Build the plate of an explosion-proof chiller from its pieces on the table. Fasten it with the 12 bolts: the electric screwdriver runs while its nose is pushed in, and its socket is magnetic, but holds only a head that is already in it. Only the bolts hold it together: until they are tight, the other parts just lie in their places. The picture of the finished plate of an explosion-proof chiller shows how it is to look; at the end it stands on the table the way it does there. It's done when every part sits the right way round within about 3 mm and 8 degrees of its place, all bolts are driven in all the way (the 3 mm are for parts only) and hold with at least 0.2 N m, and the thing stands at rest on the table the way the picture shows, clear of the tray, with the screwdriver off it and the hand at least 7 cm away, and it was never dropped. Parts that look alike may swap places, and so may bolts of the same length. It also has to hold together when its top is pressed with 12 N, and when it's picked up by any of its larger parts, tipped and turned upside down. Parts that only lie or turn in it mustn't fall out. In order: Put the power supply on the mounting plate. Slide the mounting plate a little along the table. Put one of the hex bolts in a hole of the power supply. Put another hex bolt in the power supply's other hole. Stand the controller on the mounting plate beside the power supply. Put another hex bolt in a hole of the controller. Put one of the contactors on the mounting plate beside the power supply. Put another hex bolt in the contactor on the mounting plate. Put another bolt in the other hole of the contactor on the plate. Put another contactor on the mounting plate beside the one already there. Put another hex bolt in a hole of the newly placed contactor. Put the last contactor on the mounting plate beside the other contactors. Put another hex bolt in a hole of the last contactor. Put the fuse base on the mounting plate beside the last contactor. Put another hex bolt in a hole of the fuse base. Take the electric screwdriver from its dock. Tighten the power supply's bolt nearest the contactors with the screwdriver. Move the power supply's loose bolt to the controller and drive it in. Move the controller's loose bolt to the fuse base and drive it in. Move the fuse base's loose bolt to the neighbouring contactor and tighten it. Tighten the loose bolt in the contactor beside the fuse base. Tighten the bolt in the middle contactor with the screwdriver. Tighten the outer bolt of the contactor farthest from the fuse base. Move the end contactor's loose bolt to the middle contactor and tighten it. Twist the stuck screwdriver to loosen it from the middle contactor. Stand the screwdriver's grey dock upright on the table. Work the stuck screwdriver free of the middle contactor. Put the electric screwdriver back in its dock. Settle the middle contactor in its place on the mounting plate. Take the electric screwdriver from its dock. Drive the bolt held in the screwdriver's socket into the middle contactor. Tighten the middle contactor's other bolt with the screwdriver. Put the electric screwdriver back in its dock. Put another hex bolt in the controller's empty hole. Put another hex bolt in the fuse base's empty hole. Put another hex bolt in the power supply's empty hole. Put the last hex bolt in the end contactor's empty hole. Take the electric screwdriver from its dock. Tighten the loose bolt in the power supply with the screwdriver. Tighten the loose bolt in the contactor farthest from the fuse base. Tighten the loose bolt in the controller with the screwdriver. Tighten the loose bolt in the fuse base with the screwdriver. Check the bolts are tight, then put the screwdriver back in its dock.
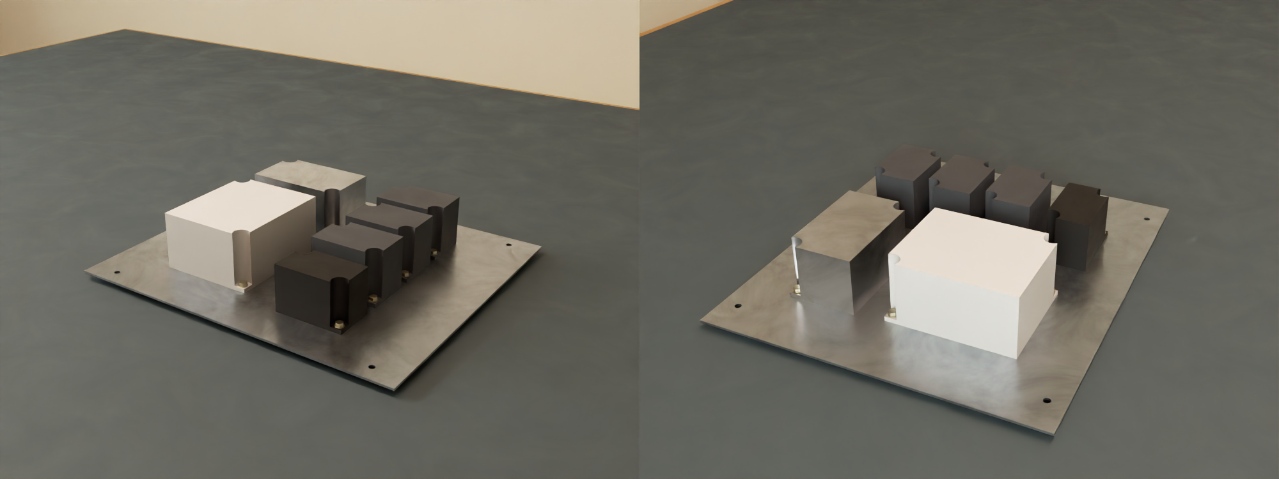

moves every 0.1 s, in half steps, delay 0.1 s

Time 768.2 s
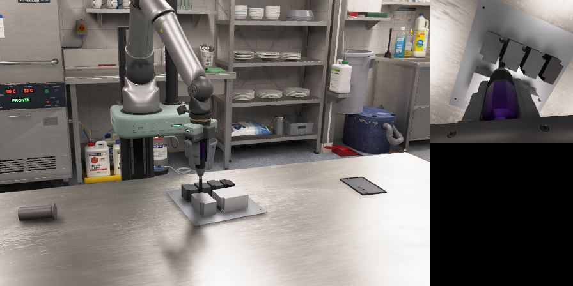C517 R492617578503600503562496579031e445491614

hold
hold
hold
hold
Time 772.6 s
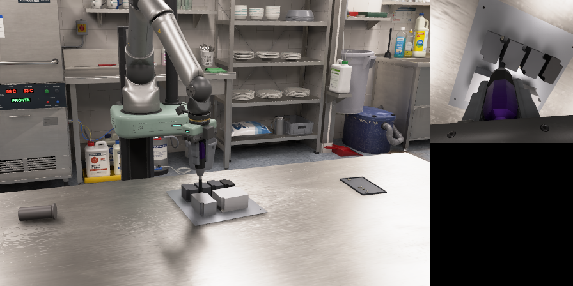C517 R492617577504600504561495579031e443491613

R497498497502442496500
R496498498502414493500
R496498498502436496500
R497498497503468497500
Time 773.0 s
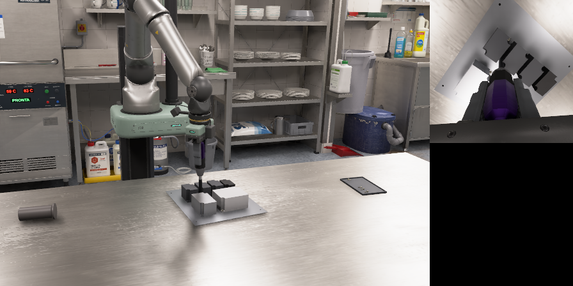C517 R492617578504600505523495597031e438493610

hold
hold
hold
hold
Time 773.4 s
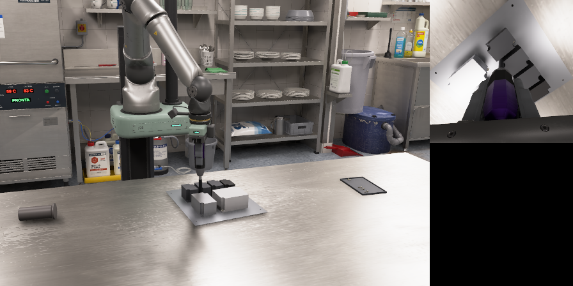C517 R492617578503600505515495599031e438494610

hold
hold
hold
hold
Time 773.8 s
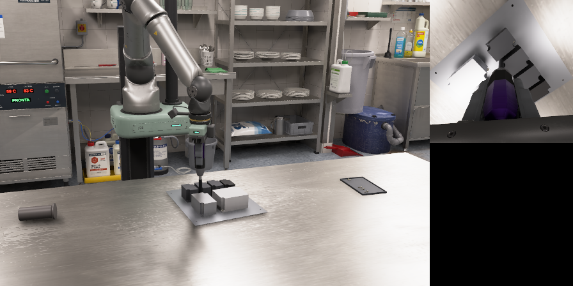C517 R492617578503600505515495599031e438494610

hold
hold
hold
hold
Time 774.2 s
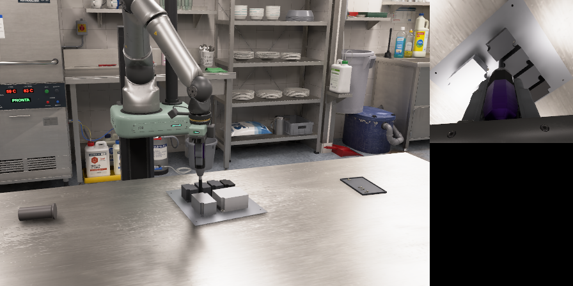C517 R492617578503600505515495599031e438494610

hold
hold
hold
hold
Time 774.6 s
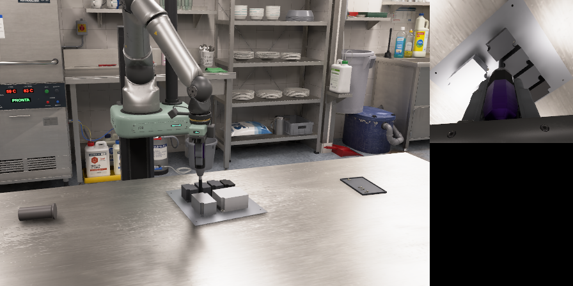C517 R492617578503600505515495599031e438494610

hold
hold
hold
hold
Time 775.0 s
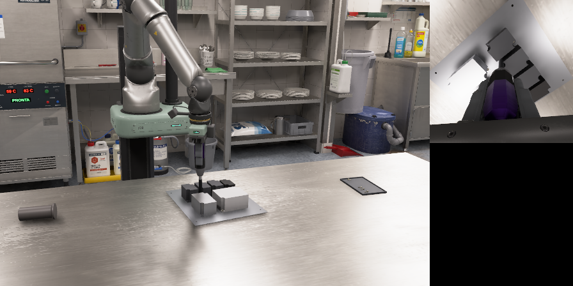C517 R492617578503600505515495599031e438494610

hold
hold
hold
hold
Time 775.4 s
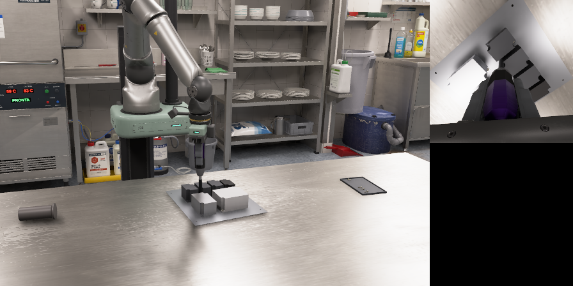C517 R492617578503600505515495599031e438494610

hold
hold
hold
hold
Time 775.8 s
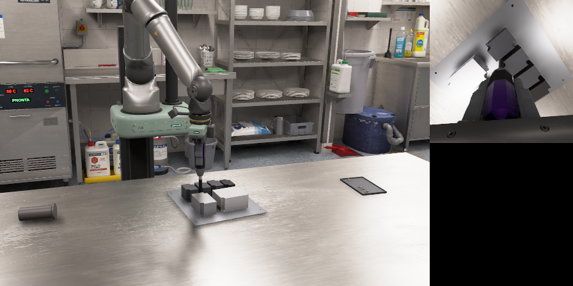C517 R492617578503600505515495599031e438494610

hold
hold
hold
hold
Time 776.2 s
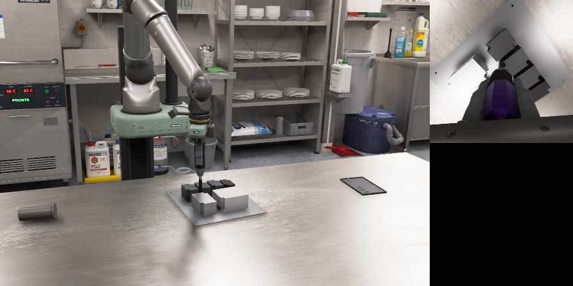C517 R492617578503600505515495599031e438494610

hold
hold
hold
hold
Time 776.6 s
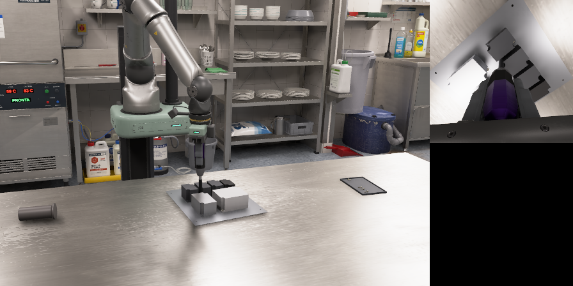C517 R492617578503600505515495599031e438494610

hold
hold
hold
hold
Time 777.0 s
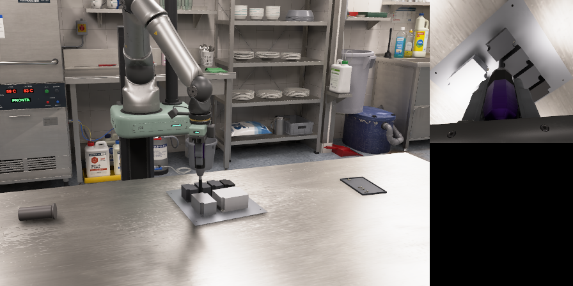C517 R492617578503600505515495599031e438494610

hold
hold
hold
hold
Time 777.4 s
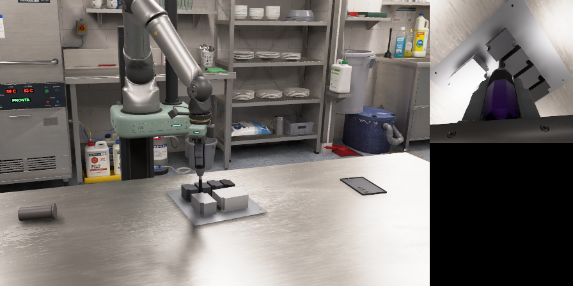C517 R492617578503600505515495599031e438494610

hold
hold
hold
R496498498503472497500
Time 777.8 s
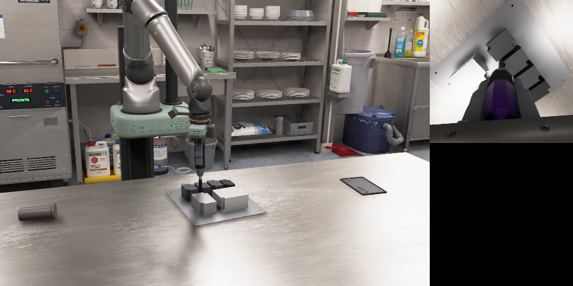C517 R492617578503600505515495599031e438494610

R497500497503426495500
R496500498502394493500
R496500498504386492500
R497500497504386492500
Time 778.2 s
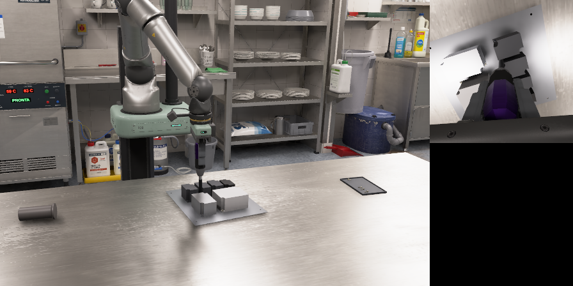C517 R491617579503600505466496594031e434496607

R497498497504384492500
R497498497504384492500e450542469
R497498497504384492500
R496498495503410495500
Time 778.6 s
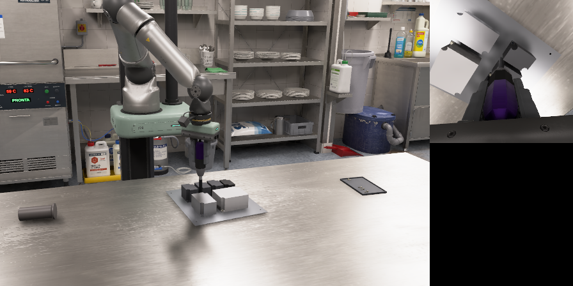C517 R489617579501600506406499534031e425502602

R499498496503458497500
R499498496504490499500
hold
hold
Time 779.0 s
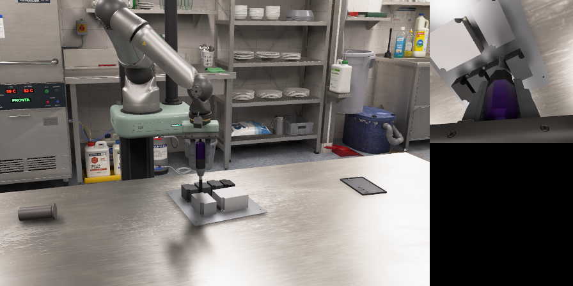C517 R488617578501600506400501493031e421506600

hold
hold
hold
hold
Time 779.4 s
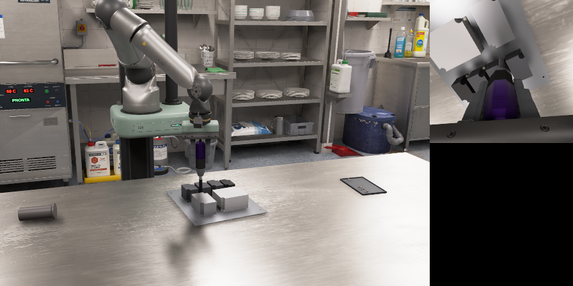C517 R488617578501600506400501493031e421506600

hold
hold
hold
hold
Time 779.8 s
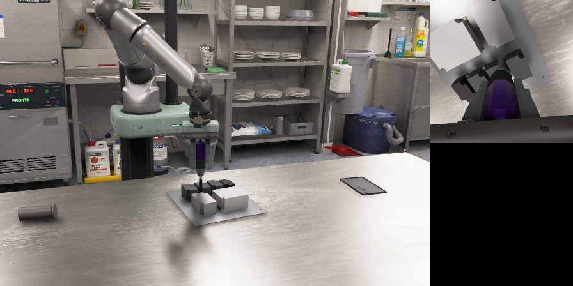C517 R488617578501600506400501493031e421506600

hold
hold
hold
hold
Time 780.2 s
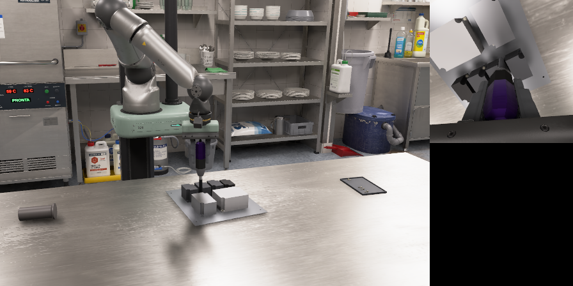C517 R488617578501600506400501493031e421506600

hold
hold
hold
hold
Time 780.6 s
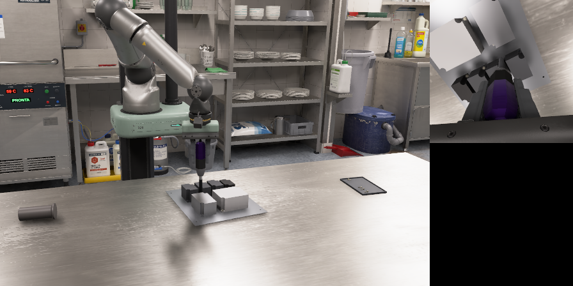C517 R488617578501600506400501493031e421506600

hold
hold
hold
hold
